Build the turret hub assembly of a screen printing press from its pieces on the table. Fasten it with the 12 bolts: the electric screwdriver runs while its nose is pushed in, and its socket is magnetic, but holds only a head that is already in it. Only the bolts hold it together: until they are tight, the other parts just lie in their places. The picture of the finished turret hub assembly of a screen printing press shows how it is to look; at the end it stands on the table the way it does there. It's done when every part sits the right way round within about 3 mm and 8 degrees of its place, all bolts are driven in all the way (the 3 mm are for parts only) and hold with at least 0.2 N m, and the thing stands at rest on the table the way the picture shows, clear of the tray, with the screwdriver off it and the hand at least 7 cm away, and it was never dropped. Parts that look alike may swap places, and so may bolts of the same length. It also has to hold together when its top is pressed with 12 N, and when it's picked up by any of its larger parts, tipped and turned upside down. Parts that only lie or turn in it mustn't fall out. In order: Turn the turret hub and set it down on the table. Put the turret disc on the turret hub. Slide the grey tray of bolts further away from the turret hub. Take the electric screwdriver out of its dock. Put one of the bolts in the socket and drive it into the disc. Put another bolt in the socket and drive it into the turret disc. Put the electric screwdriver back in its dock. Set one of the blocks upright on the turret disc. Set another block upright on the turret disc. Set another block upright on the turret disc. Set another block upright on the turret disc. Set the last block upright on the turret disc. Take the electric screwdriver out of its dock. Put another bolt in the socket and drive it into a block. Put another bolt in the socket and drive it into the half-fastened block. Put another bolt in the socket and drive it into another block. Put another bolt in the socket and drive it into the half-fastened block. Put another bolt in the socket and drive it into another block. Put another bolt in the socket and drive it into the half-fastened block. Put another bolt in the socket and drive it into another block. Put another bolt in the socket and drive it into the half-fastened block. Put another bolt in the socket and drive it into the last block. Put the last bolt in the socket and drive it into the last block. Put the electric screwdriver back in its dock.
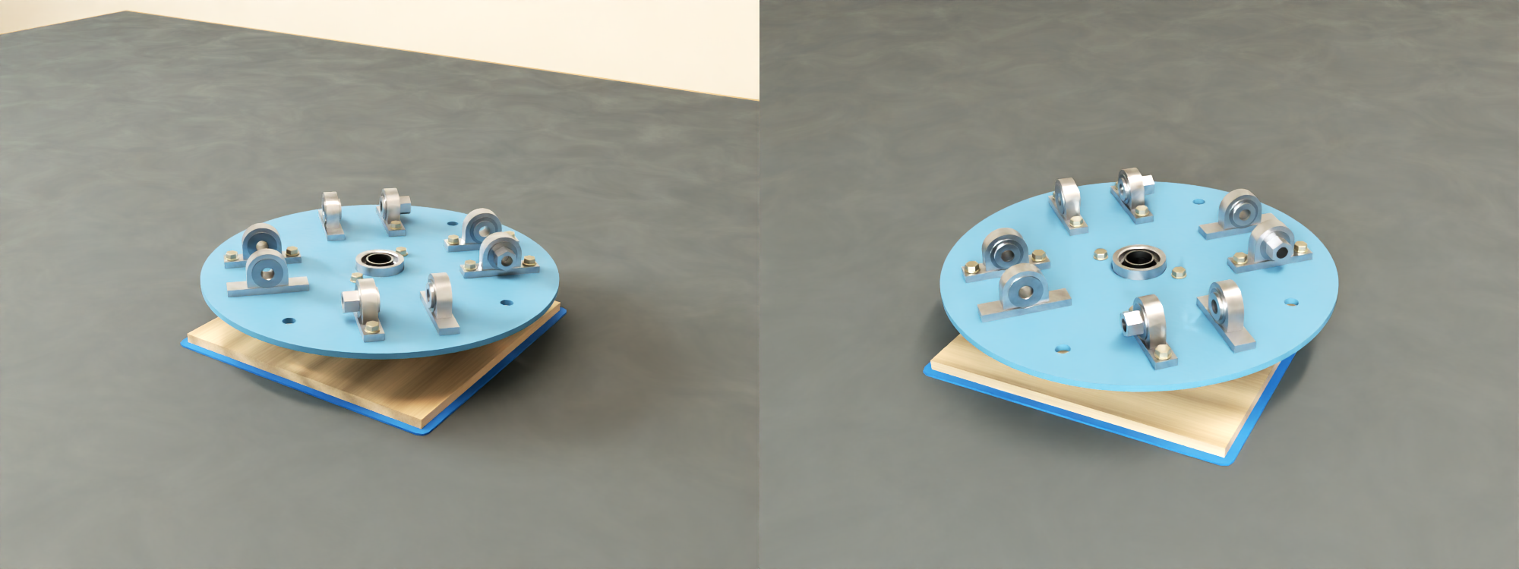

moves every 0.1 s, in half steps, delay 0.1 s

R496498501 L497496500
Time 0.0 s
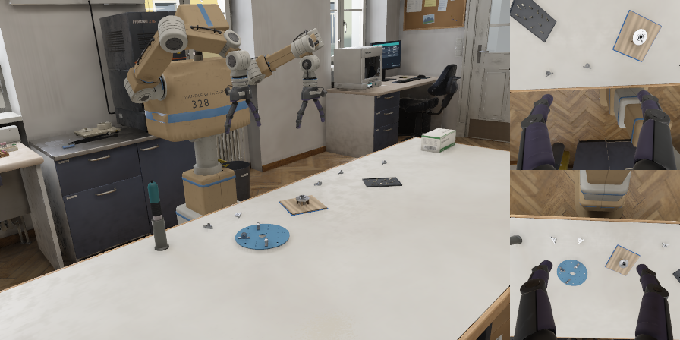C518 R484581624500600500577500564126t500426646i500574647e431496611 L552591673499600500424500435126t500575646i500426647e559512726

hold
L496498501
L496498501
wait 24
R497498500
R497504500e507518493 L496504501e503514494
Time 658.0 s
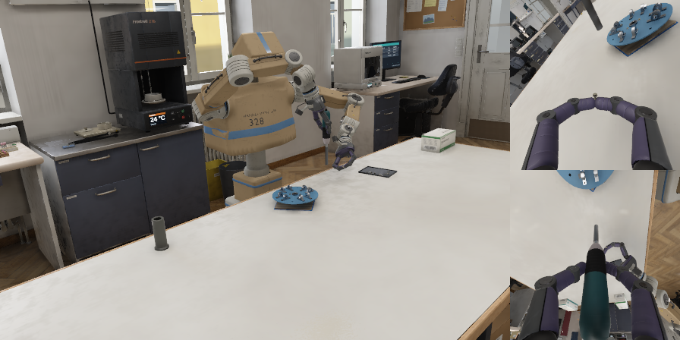C518 R565596653537592514467499594024t500481645i500521646e482532642 L584643672480542412421547540000t500507629i500494630e618595784

L467494482486490526500
L467494482485492528500
L468492483485492528500
L467492482485494528500
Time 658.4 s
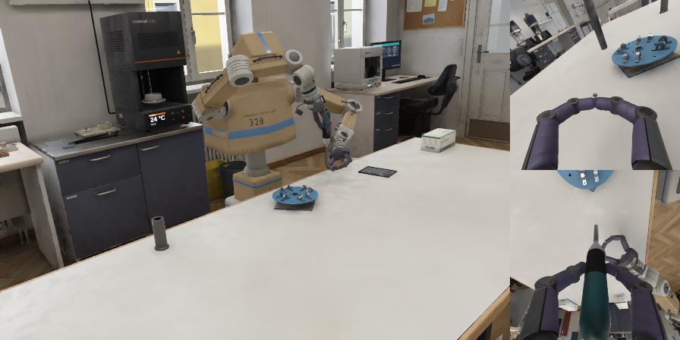C518 R565596653537592514467499594024t500481645i500521646e482532642 L578641667479528406411533530000t500507629i500494630e615603782

L467494482486494526500
L464494482486496529500
L465494480486496529500e474536475
L468494478488496525500
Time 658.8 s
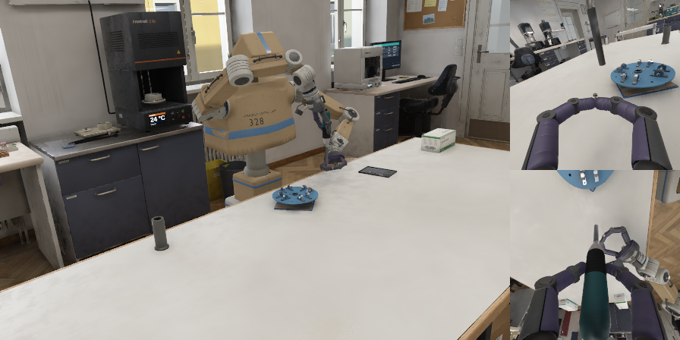C518 R565596653537592514467499594024t500481645i500521646e483532642 L571640663478514403404516524000t500507629i500494630e610612778

L470496476489496521500
L474496475491498517500
L480496475494498511500
L485498478497498506500
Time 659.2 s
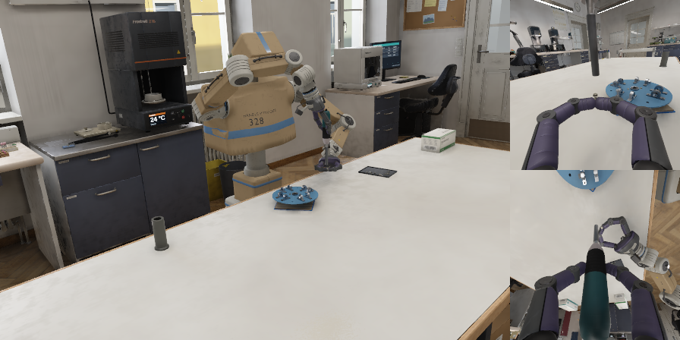C518 R565596653537592514467499594024t500481645i500521646e483532642 L565639658479502402402502521000t500507629i500494630e604619773

L489498483
L493498487499500501500
L497498494
hold
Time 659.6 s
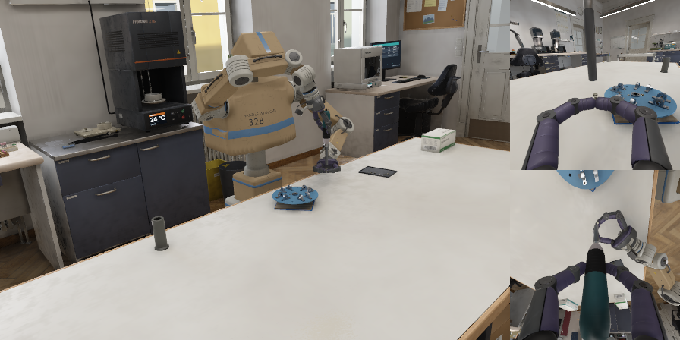C518 R565596653537592514467499594024t500481645i500521646e483532642 L564639654480500402402499520000t500507629i500494630e601621769

L497496500
hold
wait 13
L499494501
L500486500500500494500
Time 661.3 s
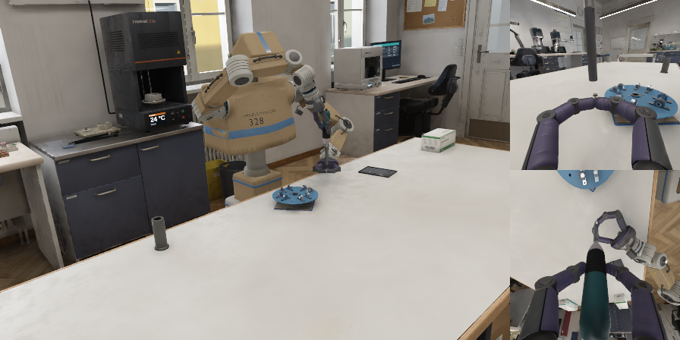C518 R565596653537592514467499594024t500481645i500521646e483532642 L564639653480500402402499520000t500507629i500494630e601621769

L500480500498500489500
L500482500495500480500
L500484500493500471500
L500486500491500464500
